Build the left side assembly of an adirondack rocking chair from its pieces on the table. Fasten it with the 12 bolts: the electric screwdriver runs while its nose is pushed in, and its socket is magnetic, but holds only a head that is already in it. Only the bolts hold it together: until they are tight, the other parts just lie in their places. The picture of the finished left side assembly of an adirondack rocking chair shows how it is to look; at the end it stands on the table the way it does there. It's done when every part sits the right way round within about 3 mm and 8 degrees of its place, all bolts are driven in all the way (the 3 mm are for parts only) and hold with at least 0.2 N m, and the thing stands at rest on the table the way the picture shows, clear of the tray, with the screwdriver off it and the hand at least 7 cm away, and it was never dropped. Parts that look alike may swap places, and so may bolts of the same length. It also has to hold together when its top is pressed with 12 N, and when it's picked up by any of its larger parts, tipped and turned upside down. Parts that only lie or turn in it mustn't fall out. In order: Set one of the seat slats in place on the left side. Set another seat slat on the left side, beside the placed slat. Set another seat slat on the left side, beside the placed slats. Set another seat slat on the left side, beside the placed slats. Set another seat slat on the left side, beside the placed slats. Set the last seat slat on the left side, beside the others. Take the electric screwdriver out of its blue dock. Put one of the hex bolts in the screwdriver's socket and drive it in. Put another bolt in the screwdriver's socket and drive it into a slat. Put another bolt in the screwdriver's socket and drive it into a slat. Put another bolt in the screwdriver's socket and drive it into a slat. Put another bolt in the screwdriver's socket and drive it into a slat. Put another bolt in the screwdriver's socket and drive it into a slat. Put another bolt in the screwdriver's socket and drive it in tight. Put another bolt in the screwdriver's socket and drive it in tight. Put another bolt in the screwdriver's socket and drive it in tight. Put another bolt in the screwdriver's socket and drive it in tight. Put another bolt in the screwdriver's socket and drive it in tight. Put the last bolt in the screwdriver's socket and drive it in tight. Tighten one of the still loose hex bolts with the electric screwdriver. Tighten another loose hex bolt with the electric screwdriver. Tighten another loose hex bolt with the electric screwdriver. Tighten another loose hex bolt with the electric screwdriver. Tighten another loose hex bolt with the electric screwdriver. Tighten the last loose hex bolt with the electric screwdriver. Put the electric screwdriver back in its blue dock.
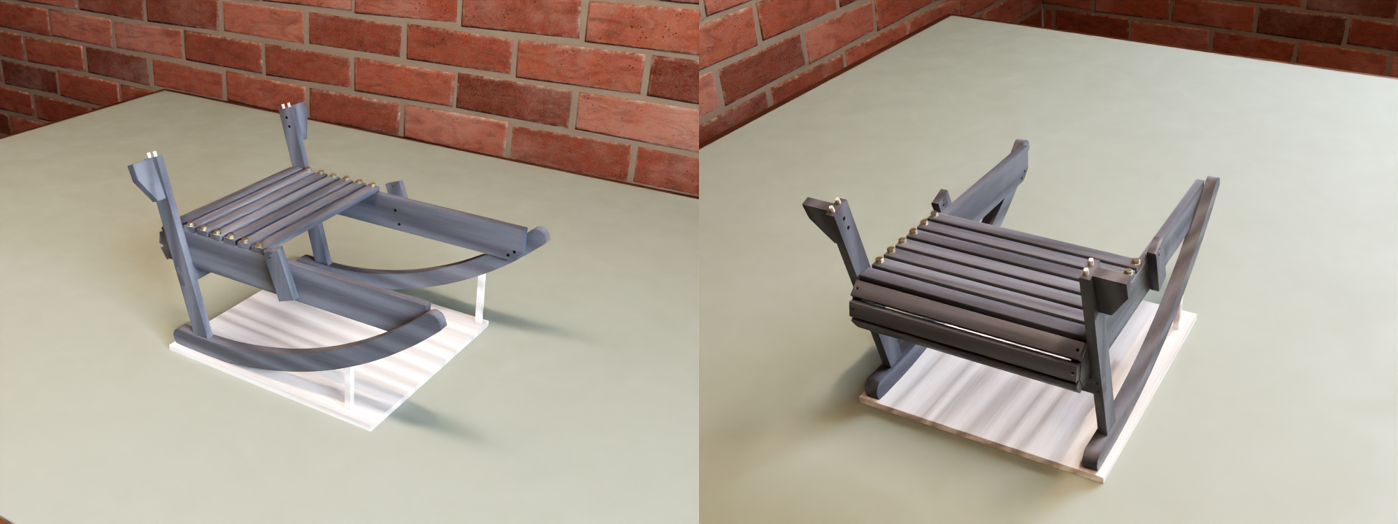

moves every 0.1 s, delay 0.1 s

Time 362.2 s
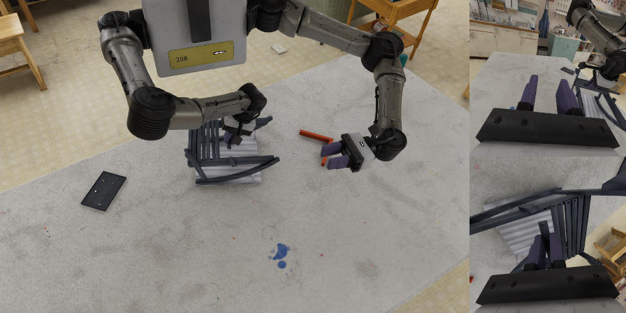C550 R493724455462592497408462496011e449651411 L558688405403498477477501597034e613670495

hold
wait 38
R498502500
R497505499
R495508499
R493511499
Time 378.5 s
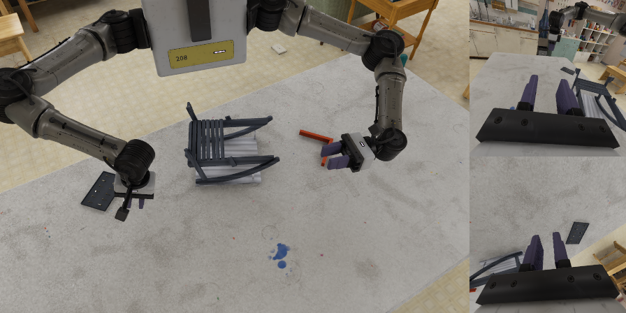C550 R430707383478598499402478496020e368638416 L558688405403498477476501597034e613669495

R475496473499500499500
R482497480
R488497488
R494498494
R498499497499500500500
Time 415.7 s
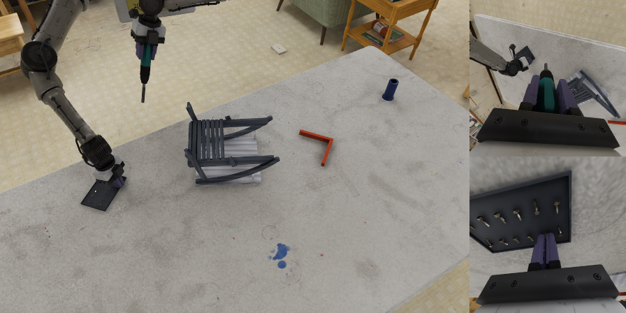C550 R394765441514599495535500594002e344672495 L425679508471593479584536541030e519627530

R500491499500501501500 L498512496498506498500
R501485499501502501500 L496518493498507497500
R503481498504506501500 L495522491498508497500
R506479497506510502500 L494524490498508497500
R510481497509514503500 L496520492498506497500
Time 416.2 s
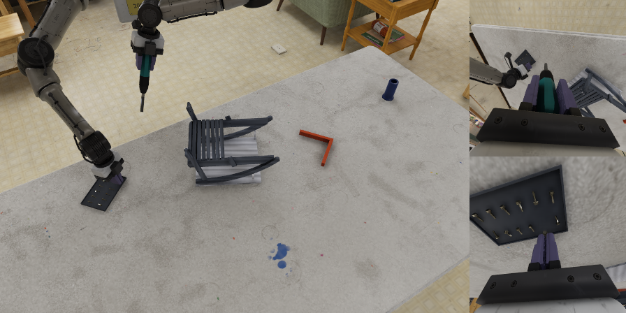C550 R395757440511599499543496590002e345667494 L422690504473594480591532528030e515633527

R512486497512518504500 L498512494
R514490499514521505500 L499505497
R515491501516524506500e534504497
R515491505517526506500
R514490508517526506500
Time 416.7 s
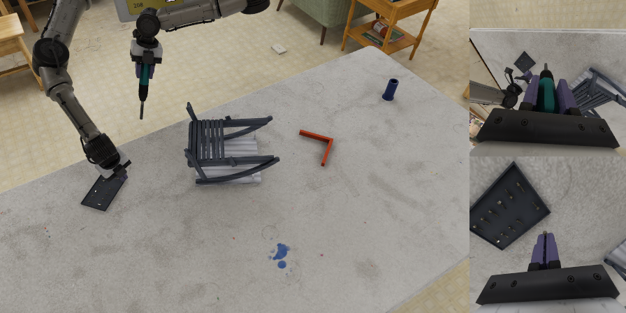C550 R402750441507597522577481561002e360668492 L421693503474594480592531526030e513635526

R512491514517526506500
R511490519517525506500 L500499500
R509490524517525506500
R507490528517526506500e487494499
R506490532516525506500
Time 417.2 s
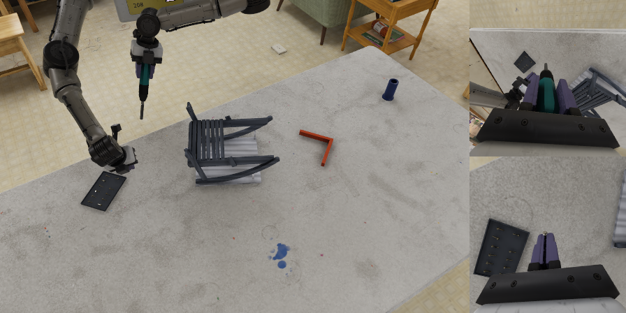C550 R408745452514587547597479510002e361669492 L422693503474594480592531526030e513635526

R505491535516524506500
R504490539516524505500
R503491542516524505500e465492504
R502491539514522505500
R502492533512519504500
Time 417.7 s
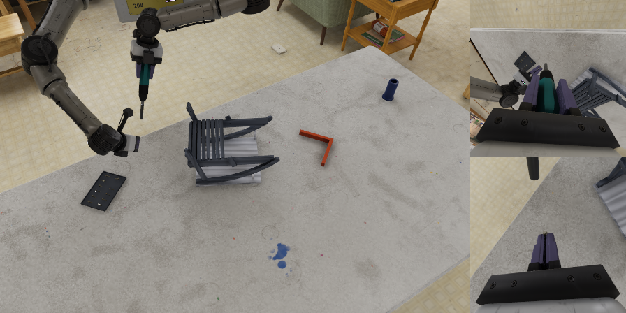C550 R410740473530573561592494462002e345665493 L421693503474594480592531526030e513635526

R502494523509513502500e478503506
R501497515505508501500
R501498507503504500500
R500499502501501500500
R500500500
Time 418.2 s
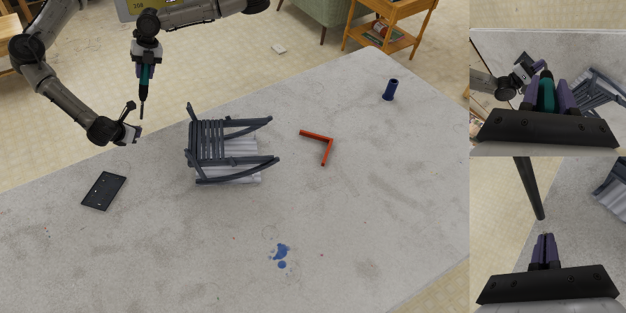C550 R411739481537568563586500449002e338665495 L421693503474594480592531526030e513635526

hold
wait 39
L499501499
L498504498
L497506497500499501500
L497508496500498501500
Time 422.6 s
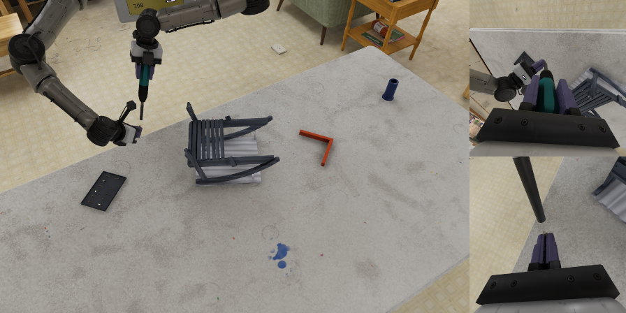C550 R411739481537569563586500449002e338665495 L421695502474594480591531526030e512637526

L497508496500498501500e495503497
Re499503501 L497507496
R500500499 L498505497
L499503499
L499499499
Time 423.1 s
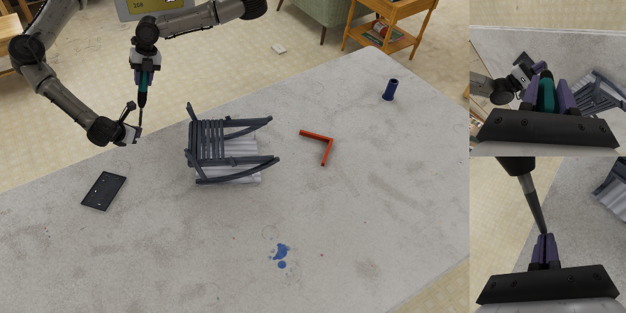C550 R411739481537569563586500449002e338666495 L419699500473594480591532528030e511639525

L500500499
hold
L500500500
L500499499
L500499498
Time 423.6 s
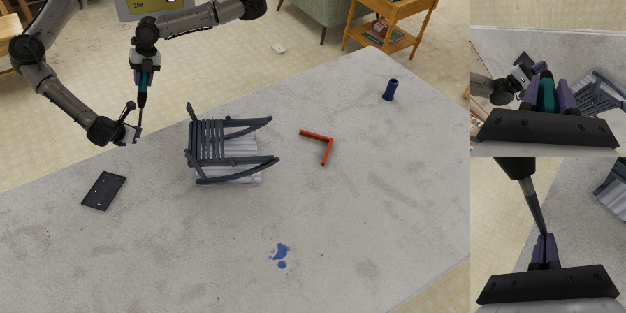C550 R411739481537569563586500449002e338666495 L419699500473594480591532528030e511639525

hold
L500500500
L500500500
hold
hold
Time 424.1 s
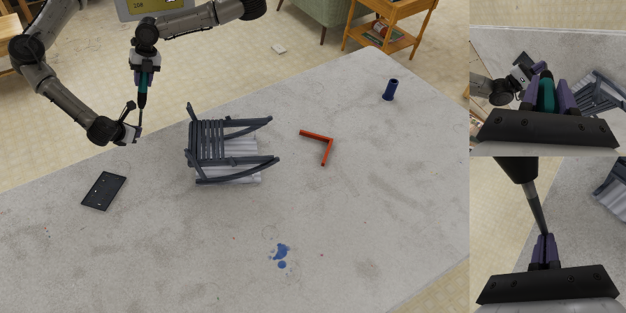C550 R411739481537569563586500449002e338666495 L419699500473594480591532528030e511639525

L500499500
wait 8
L500499500501500500500
hold
hold
hold
hold
hold
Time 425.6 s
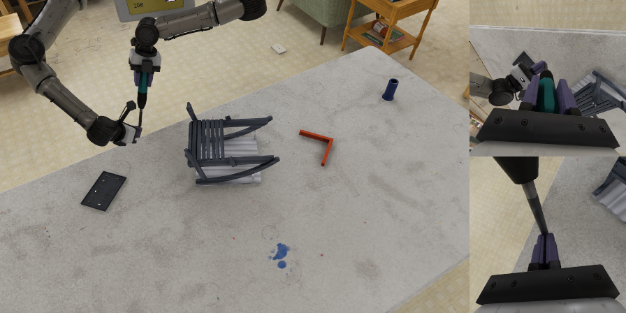C550 R411739481537569563586500449002e338666495 L419699500473594480591532528030e511639525

hold
hold
R500500500500500500514
hold
hold
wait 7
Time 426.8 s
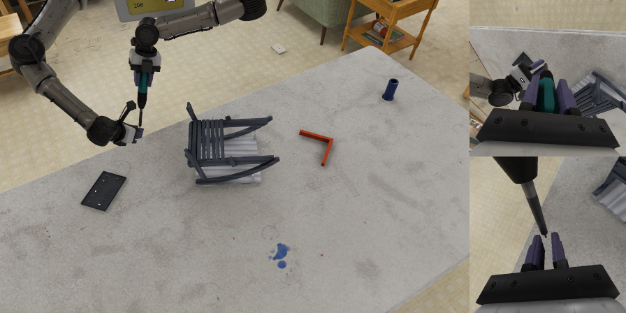C550 R411739481537569563586500449016e338666495 L419699500473594481591532528030e511640525

hold
hold
hold
hold
hold
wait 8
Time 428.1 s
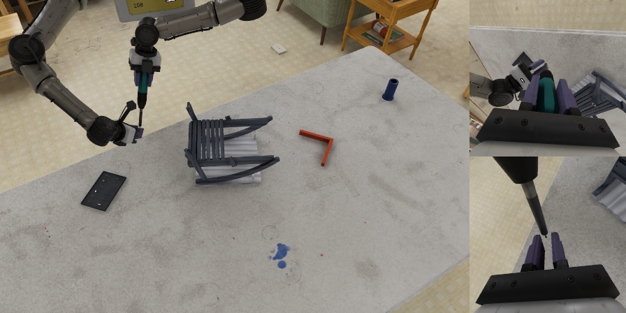C550 R411739481537569563586500449016e338666495 L419699500473594481591532528030e511640525

hold
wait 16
R500500499
R499499498
R497497495
R495495492
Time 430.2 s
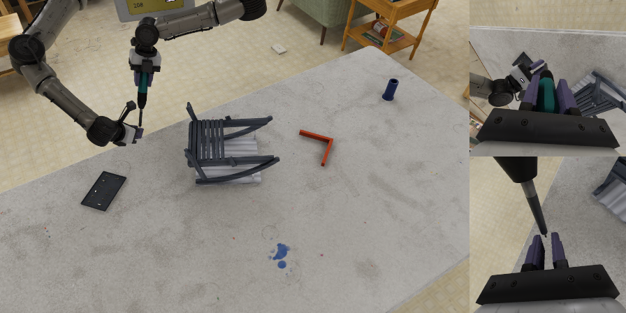C550 R411738480537568563586500449016e338666495 L419699500473594481591532528030e511640525

R494493490
R494493489
R494494491
R496496493
R497498496
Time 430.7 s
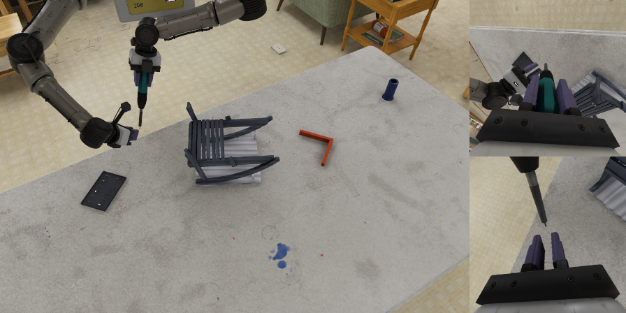C550 R407735475537569563586500449016e337665495 L419699500473594481591532528030e511640525

R499499498
hold
hold
hold
hold
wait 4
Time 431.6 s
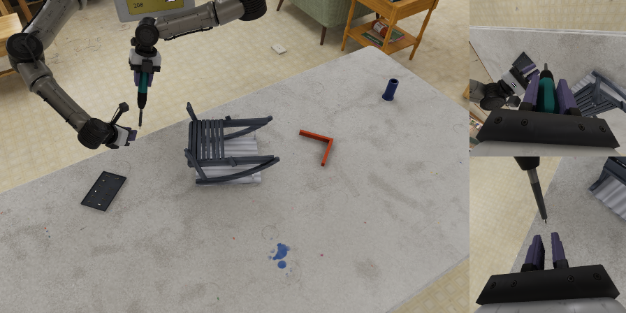C550 R407735475537569563586500449016e338665495 L419699500473594481591532528030e511640525

Re498505502
Re495514505
Re493520506
Re493522507
Re495522508
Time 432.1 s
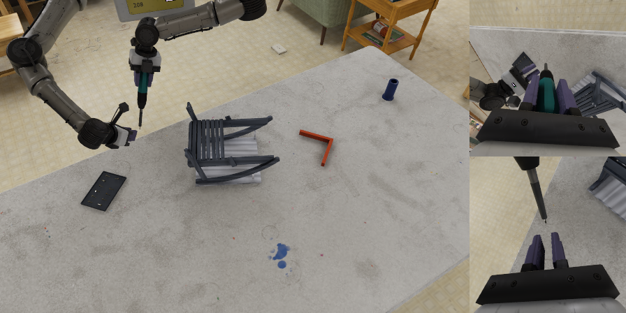C550 R407735475537569563586500449016e335672498 L419700500473594481591532528030e511640525

Re496521508
Re498522508
Re499523508
Re500522509
Re502523509
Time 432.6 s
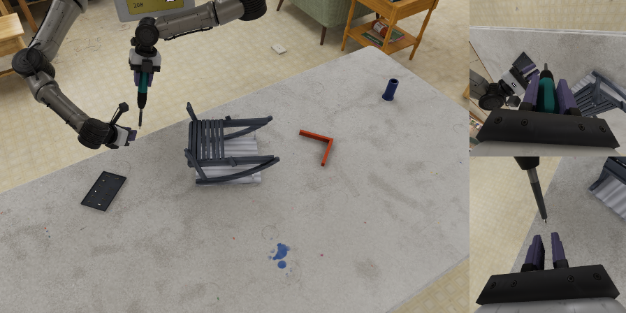C550 R407735475537568563586500449016e334684502 L419700500473594481591532528030e511640525

Re503522509
Re505522509
Re507522510
Re506519509
hold
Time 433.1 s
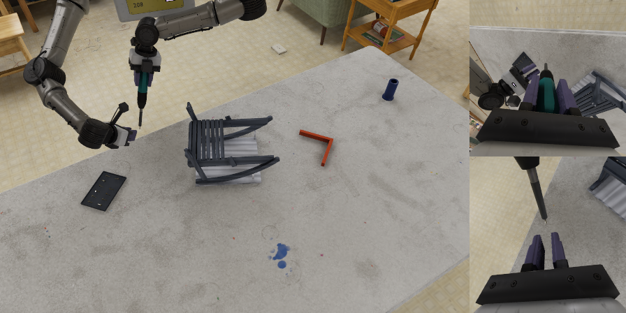C550 R407735475537568563586500449016e336694506 L419699500473594481591532528030e511639525

hold
hold
hold
hold
hold
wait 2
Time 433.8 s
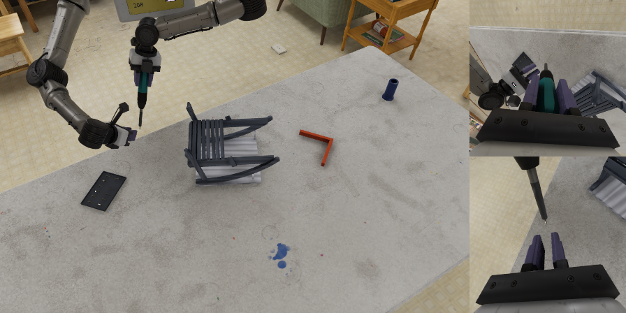C550 R407735475537568563586500449016e337696507 L419699500473594481591532528030e511640525

R500500500500501500497
R499501501500502501500 L500498500
R497502502499504503500 L501496501
R492504504498509507500 L502493501499499500500
R488506505497513510500 L504491501500498500500
R483508505497517512500 L508490500502494501500
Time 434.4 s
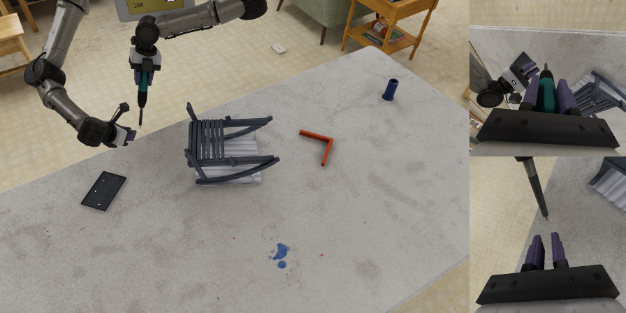C550 R404736476538573557580505440016e331696510 L420698500474594480590532529030e512638525

R481509504496520514500 L513489496503490501500
R480509503495522516497 L520488491505485500500
R480510501495523517500 L526487488507479500500e513489507
R480510497496523517500 L530487485509475500500
R481510492496523516500 L533489484510473500500
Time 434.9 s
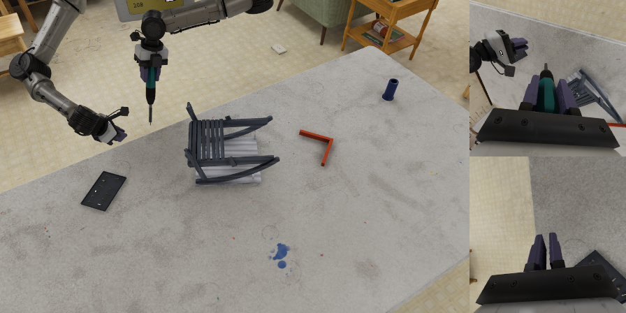C550 R394741478534587536546518413010e318693516 L430692496478596483578528556030e518634529

R481510486495524517500 L535489485510472501500
R480510481495525518500 L536487486510471501500
R482509477495525518500 L537486487511470501500
R483509473495524518500 L537486488511470501500
R484509471495523517500 L534491491510474501500e514494511
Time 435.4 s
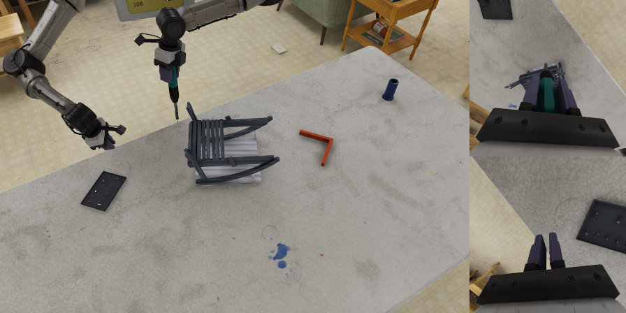C550 R383746468515598516496516401010e318691515 L450685489483598494535512593030e528632534

R485510469495522516500 L529498494508479501500
R487513470496520515500 L522503496506484501500
R489514472496517513500 L516505498504489500500
R492516478497513510500 L509507499503494500500
R494516484498509507500 L504506500501497500500
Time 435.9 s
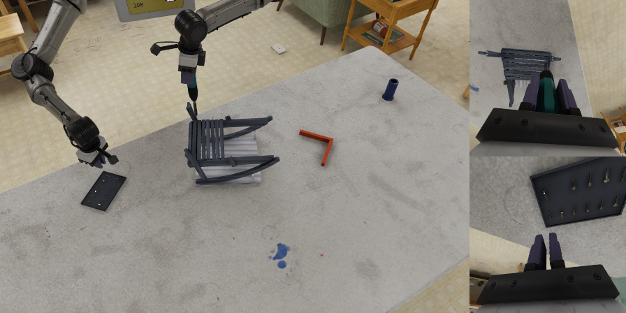C550 R376753453492599507457503410010e328693509 L463686486483599501504500600030e533633538

R497513492499505504500 L501504501
R499509497
R500506499
hold
hold
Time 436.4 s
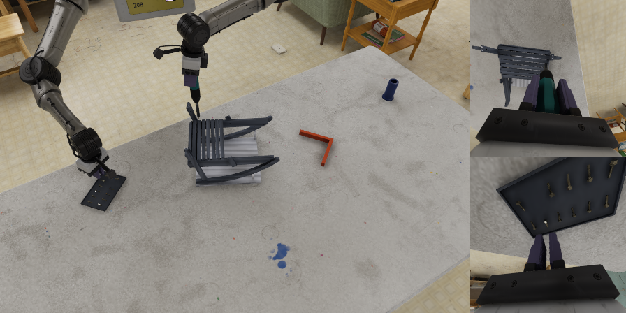C550 R375759449487599507451499413010e332694508 L463688486483599501502499600030e533633538

hold
hold
hold
hold
hold
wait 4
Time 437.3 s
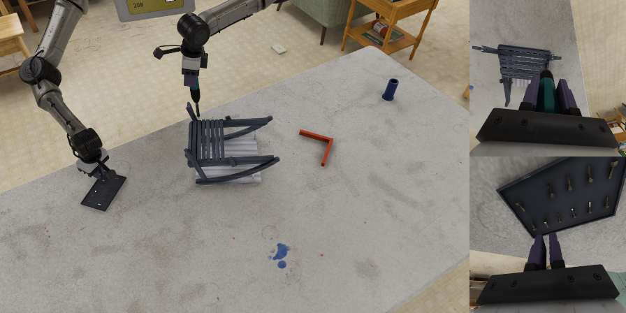C550 R375759449487599506451499413010e332694508 L463688486483599501502499600030e533633538

hold
hold
hold
hold
hold
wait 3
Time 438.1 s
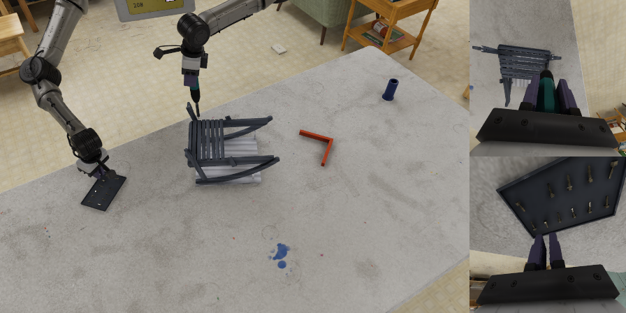C550 R375759449487599506451499413010e332694508 L463688486483599501502499600030e533633538

hold
L500500500
R500502499500499501500 L501503501
R500505498500497501500 L501506502
R501509498499495500500 L500507503
R501510498499495500500 L500507503
R500509498500496500500 L500505501
